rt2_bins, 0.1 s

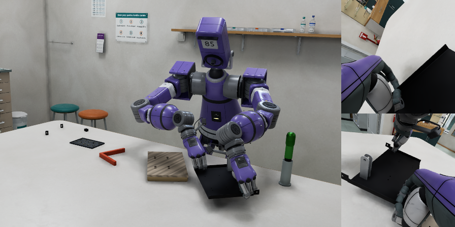R 558 80 803, -14 26 -96, 87 49 0, 0, tips 18 39 106, 20 51 108, 6 44 66, -10 42 59. L 722 274 804, -14 26 -96, -88 -48 0, 0, tips 17 -39 105, 19 -51 109, 6 -45 62, -10 -43 55. Base. Camera 1789 388 1324, -91 -34 -23, -36 93 4

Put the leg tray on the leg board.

0 122 115 132 128 128 127 255 128 129 127 128 128 128 128 128 128 128 128 127 122 115 132 128 128 126 254 128 128 128 128 128 128 128 128 128 128 128 128 128 128 128
